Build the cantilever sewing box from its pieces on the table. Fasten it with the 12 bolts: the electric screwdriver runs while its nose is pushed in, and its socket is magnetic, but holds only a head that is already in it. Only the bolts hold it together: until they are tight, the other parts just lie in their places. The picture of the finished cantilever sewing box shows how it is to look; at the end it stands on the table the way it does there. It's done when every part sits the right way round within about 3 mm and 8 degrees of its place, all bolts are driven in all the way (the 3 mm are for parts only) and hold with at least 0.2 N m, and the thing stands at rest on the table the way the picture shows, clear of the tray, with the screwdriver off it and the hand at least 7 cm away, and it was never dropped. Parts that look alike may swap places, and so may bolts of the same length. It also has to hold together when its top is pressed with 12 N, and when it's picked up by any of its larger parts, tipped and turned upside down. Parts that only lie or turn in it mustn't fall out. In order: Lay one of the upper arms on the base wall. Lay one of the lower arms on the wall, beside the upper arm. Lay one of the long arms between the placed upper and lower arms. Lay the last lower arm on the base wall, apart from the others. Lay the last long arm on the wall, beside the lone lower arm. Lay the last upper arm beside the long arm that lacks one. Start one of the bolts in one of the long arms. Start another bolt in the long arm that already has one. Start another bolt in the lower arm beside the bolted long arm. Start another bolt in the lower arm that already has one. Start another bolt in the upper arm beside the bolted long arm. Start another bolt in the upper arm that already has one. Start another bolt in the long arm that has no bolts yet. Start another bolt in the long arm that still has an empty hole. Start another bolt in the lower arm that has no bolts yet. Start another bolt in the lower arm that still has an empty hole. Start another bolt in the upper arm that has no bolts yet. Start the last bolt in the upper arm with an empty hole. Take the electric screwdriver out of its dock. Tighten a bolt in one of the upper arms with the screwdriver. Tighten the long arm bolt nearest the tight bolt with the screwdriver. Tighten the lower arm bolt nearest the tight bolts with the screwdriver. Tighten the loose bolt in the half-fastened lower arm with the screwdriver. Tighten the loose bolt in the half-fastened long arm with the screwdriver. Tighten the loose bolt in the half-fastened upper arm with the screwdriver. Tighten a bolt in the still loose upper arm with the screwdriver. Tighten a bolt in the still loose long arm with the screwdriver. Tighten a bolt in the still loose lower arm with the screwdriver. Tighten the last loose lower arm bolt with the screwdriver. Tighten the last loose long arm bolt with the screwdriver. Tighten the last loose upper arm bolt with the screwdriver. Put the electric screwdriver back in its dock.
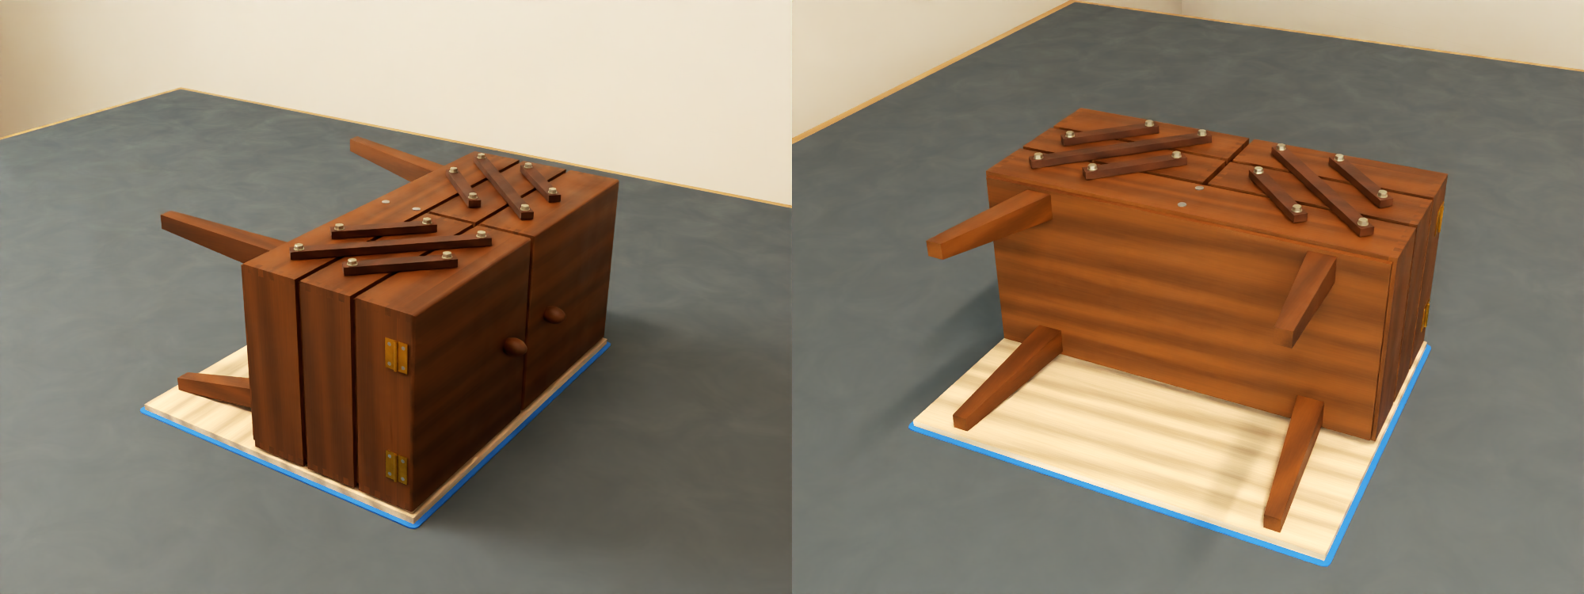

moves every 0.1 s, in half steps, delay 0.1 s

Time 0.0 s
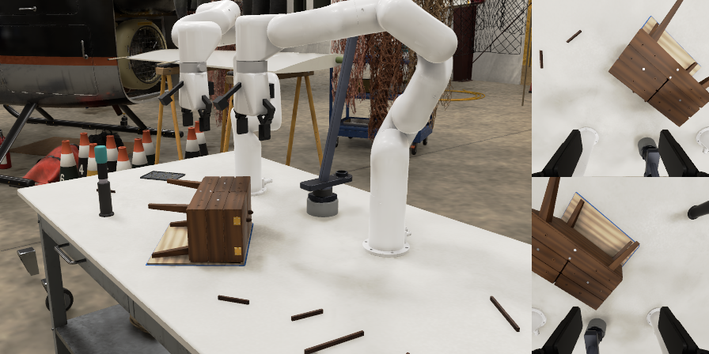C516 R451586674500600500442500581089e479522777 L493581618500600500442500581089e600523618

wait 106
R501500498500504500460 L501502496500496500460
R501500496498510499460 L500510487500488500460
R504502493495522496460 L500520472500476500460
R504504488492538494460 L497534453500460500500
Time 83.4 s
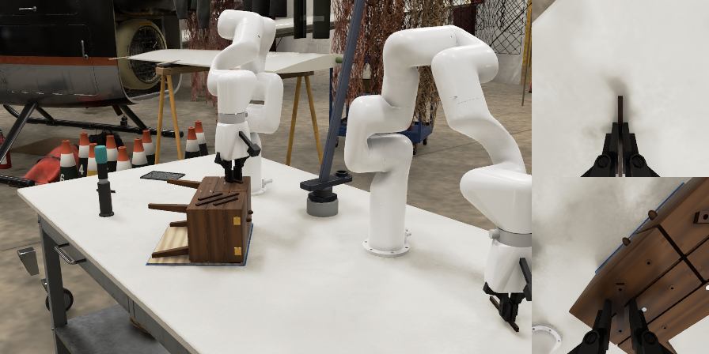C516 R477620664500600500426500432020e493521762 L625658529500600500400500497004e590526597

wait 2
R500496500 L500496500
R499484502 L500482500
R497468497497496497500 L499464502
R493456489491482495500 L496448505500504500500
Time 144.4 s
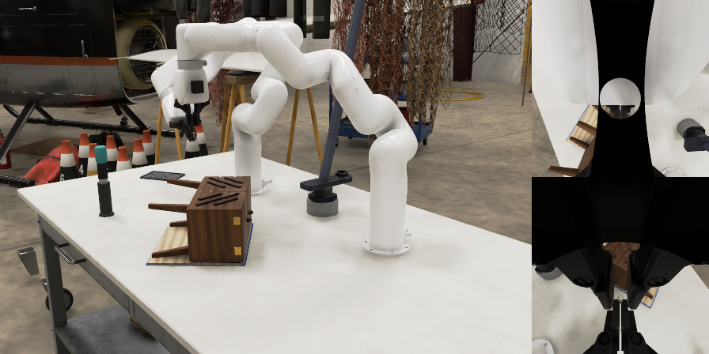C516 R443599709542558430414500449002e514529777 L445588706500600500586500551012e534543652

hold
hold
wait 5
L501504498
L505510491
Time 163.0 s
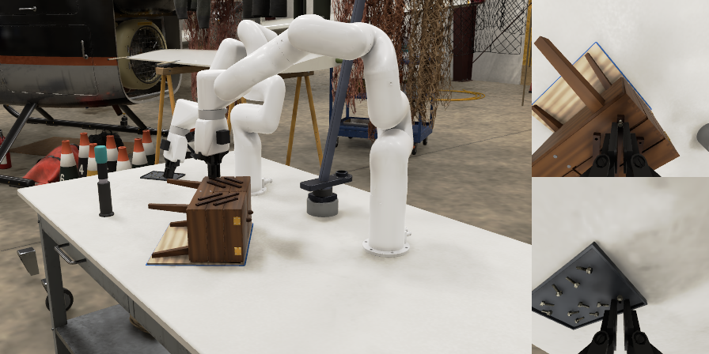C516 R407656801472595486555504416008e490527790 L463618669500600500568500574006e558524634

L504506498
L503506500
L500506500
hold
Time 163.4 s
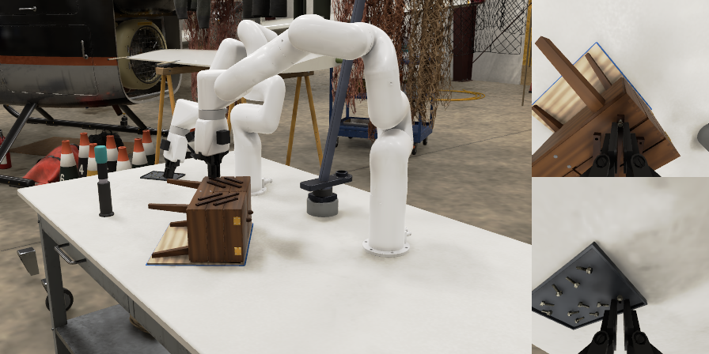C516 R407656801472595486555504416008e490527790 L463618669500600500568500574006e559524634

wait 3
R500502500500500500492
hold
L502502501
R500502500
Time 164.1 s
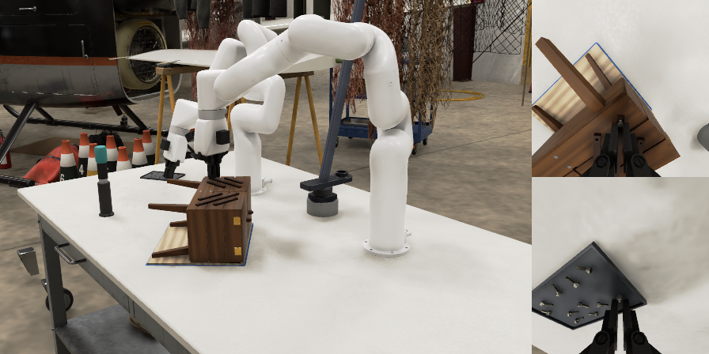C516 R407656801473595486555504417002e490527790 L463618669500600500568500574006e559524634

L501500498
hold
L503502497
hold
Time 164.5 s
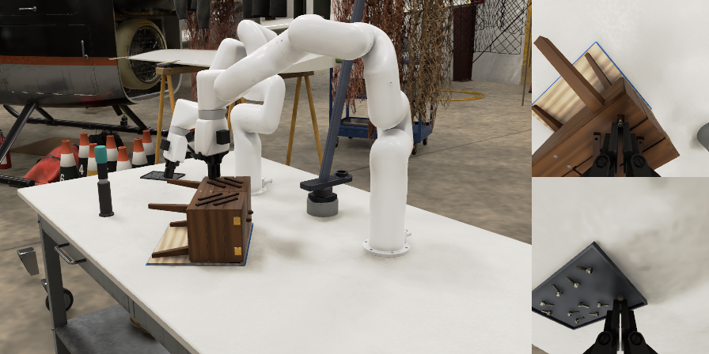C516 R406656801472595486555504416002e490527790 L463618668500600500568500573006e559524634

L502500501
L499500504
L496502505
L496502502
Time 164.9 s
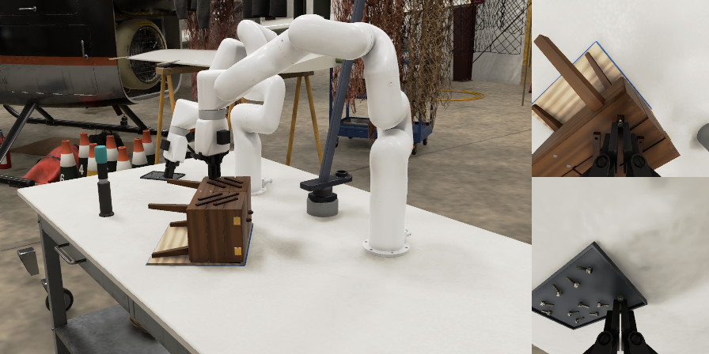C516 R406656801472595486555504416002e490527790 L463618668500600500568500574006e559524634

L498502499
R501494498 L501502498
R501484498 L504502498
R498470499 L502500501
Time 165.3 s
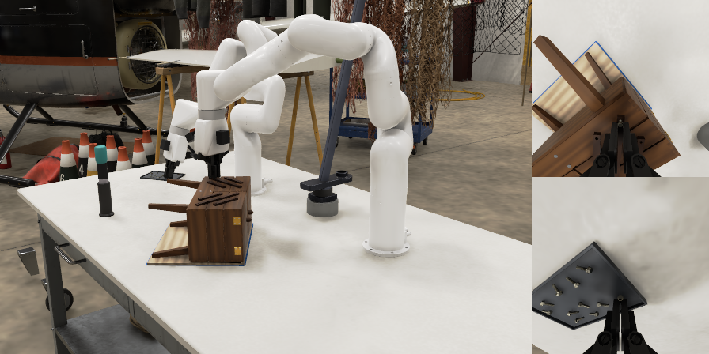C516 R407656801472595486555504416002e491527790 L463618668500600500568500573006e559524634

R498458499 L500500503
R500456500 L499502504
R502462501 L497502503
R502472501
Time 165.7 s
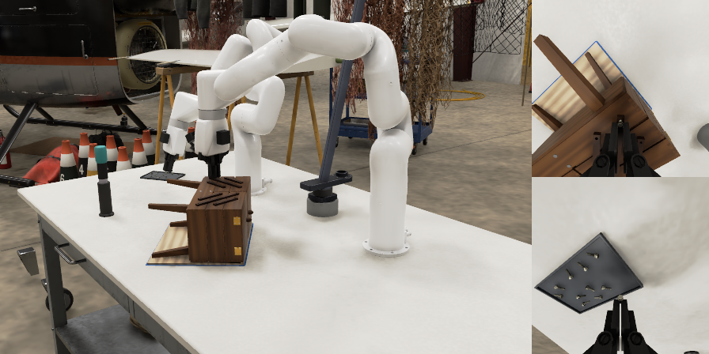C516 R406648801472595487555504416002e499527787 L463618668500600500568500574006e559524634

R499482502 L500502503
R497492500 L502504501
hold
L502504501500500500500
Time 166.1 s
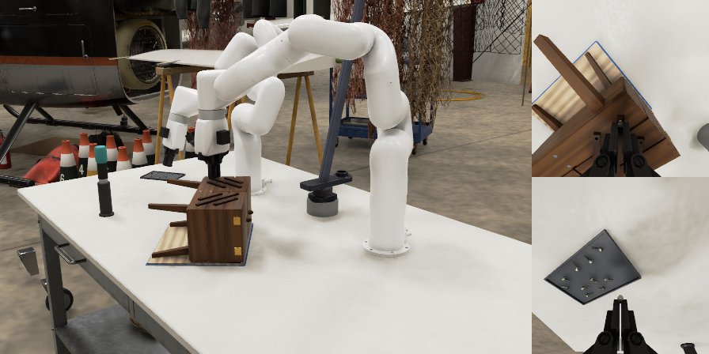C516 R406644801472595486555504416002e504527786 L463618668500600500568500574006e559524634

hold
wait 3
L502504501500504500500
L500504500500524500500
L497504497500548500500
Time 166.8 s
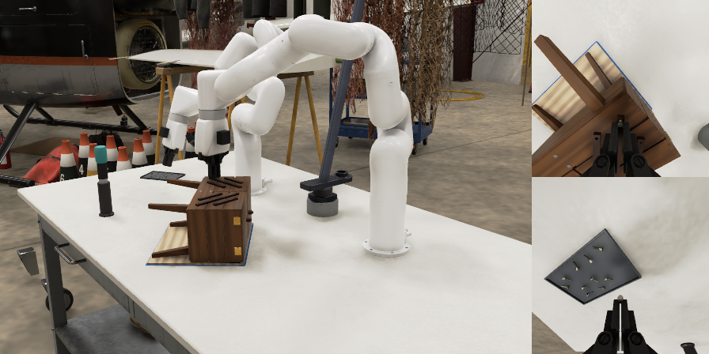C516 R406644801472595486555504417002e503527786 L463618668499600500568500573006e559524634

L493504496498576499500
L490504497498598499500
L487504497500612500500
L487504500502616501500
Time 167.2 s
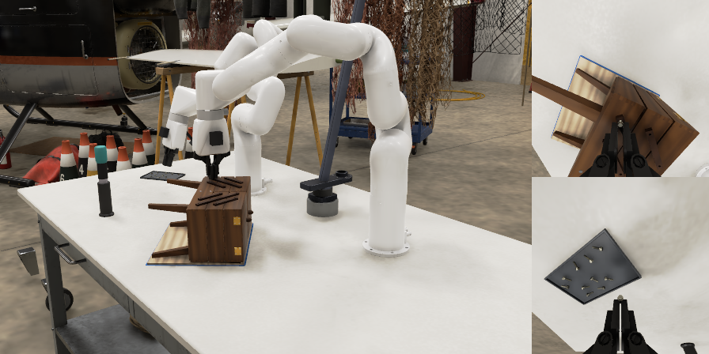C516 R406644801472595486555504416002e503527786 L462618667500600499595500532006e557524634

L487504503500616500500
L489506504500616500500
L492506506500616500500
L494504508500616500500
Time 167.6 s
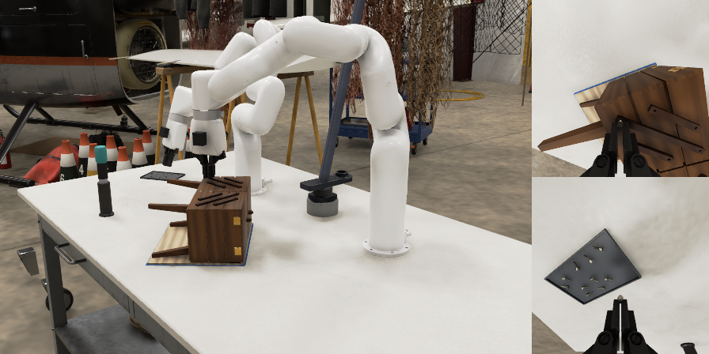C516 R406644801472595486555504417002e503527786 L459618668500600500587500451006e555525634

L497504510500616500500
L498504512500614500500
L501504511500614500500
L504504511501616498500
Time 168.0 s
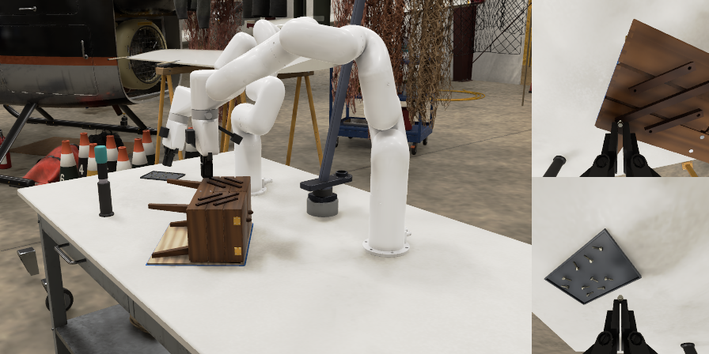C516 R406644801472595486555504417002e503527786 L457618670499600500522500402006e553526633

L505504509500616497500
L508504509500618497500
L511504506498618499500
L513504503500616500500
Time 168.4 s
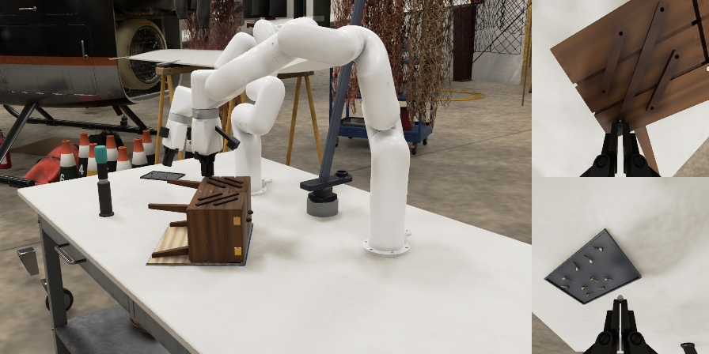C516 R406644801472595486555504417002e503527786 L458618673499600500442500419006e552526633

L514504501501616498500e509496502
L514504499500614497500
L514504496498616499500
L513504493498614499500
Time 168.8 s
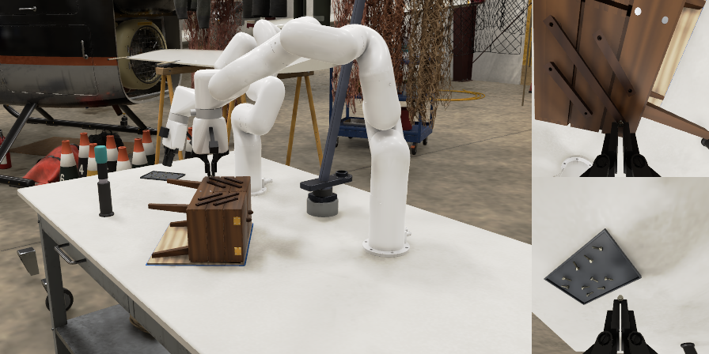C516 R406644801472595486555504417002e503527786 L460618674499600501401499490006e554525632

L513504490498616499500
L512504489498610499500
L508502491498580499500
L502500494498544499500
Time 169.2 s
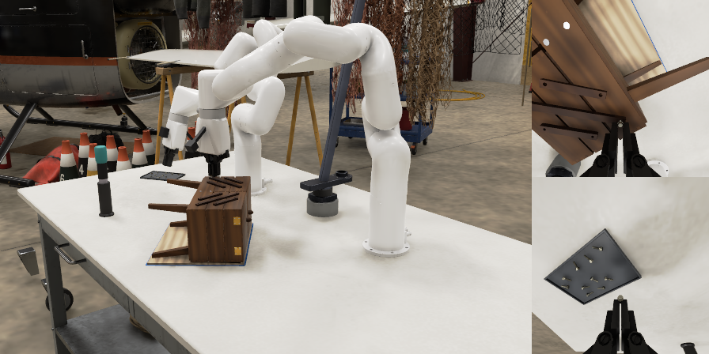C516 R406644801472595486555504417002e503527786 L463619673499600501425499566006e556524631

L500498497498516499500
L498496499
hold
hold
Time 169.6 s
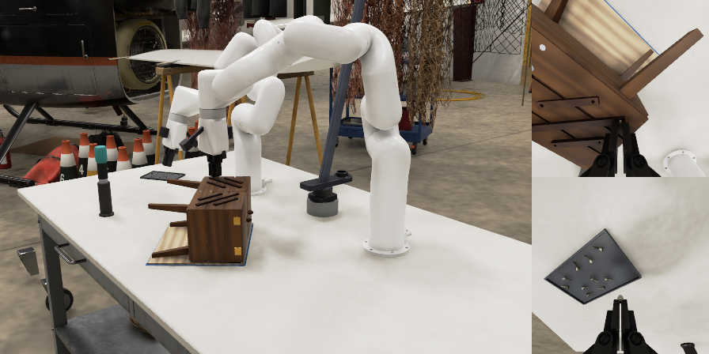C516 R406644801472595486555504417002e503527786 L463619673500600501439500579006e556524631

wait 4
L500500497
L501502498499508502500
L501502496499530502500
L502502494500550500500
L504502493500558500500
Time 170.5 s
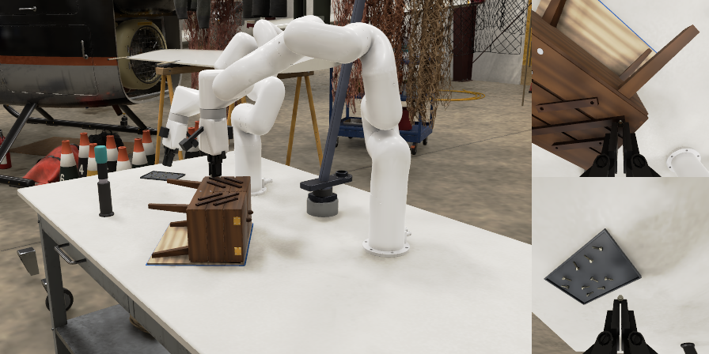C516 R406644801472595486555504417002e503527786 L464619673500600500446500584006e556524631

L504502493500556500500
L502502491500558500500
L501502493498548499514
L501502496497526500506
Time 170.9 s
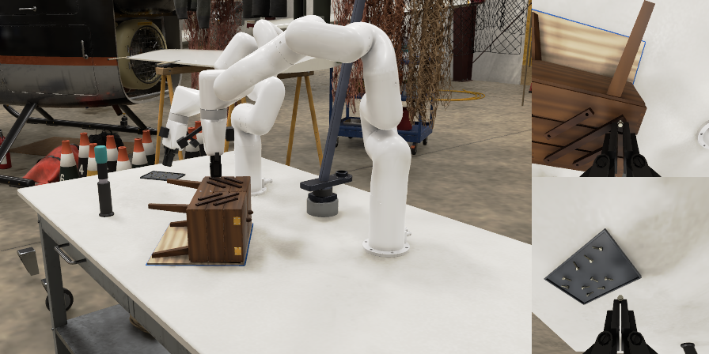C516 R406644801472595486555504417002e503527786 L464619671500600501486499599006e557524630

hold
L502500501
L500498503500500500500
hold
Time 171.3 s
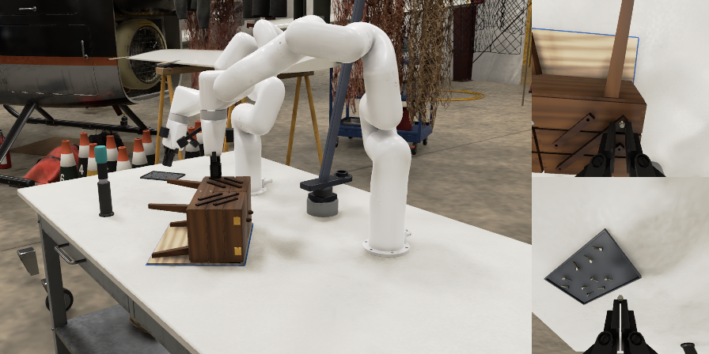C516 R406644801472595486555504417002e503527786 L464619670500600500497500600012e557524630

hold
hold
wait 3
R508494494497504497500 L500490500500498500500
R515484484492510494500 L499476502500494500500
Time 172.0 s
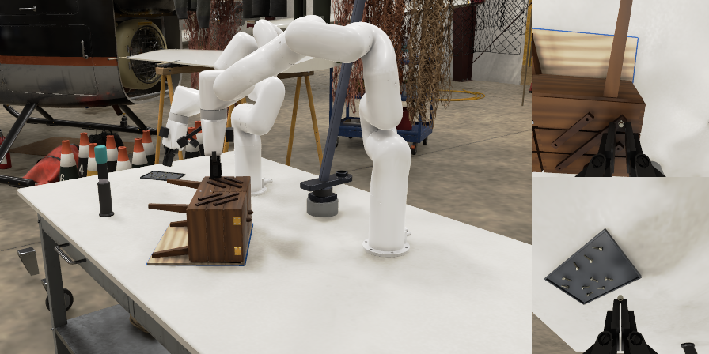C516 R406644801472595486555504416002e503527786 L464619671500600500497500600012e557524630

R524472468486520486500 L495466506500470500500
R534460453478528477500 L494468511500440500500
R542452436473536470500 L490476515500416500500
R545446426469542465500 L489478517500402500500
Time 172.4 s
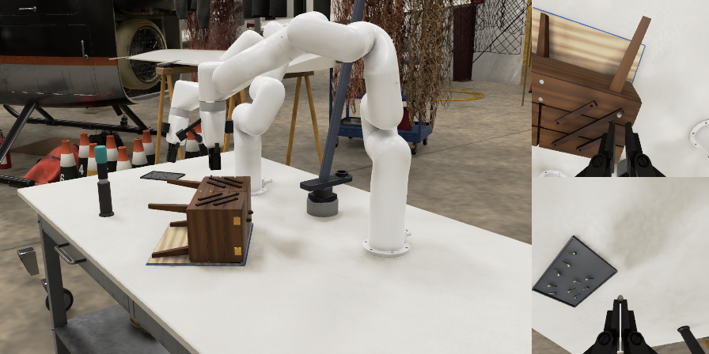C516 R412638793480596479540488409002e512529783 L463612672500600500468500595012e558524630

R541448418470542460500 L490480518500398500500
R534450414473542457500 L491478521500398500500
R529452407474542456500 L491480521500396500500
R525454407477542455500 L489482520500396500500
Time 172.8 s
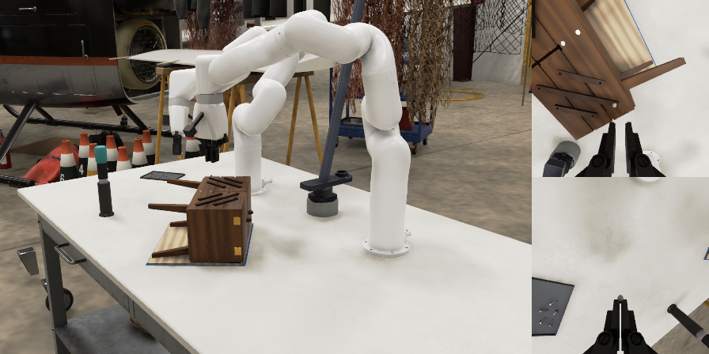C516 R420627776498593465503465407002e519532779 L461608677500600501412500548012e556524632

R523454408478540454500 L489480520500398500500
R526456408481538451500 L489480520500398500500
R528454409480538448500 L489480520500396500500
R525456412482536446500 L489482520500396500500
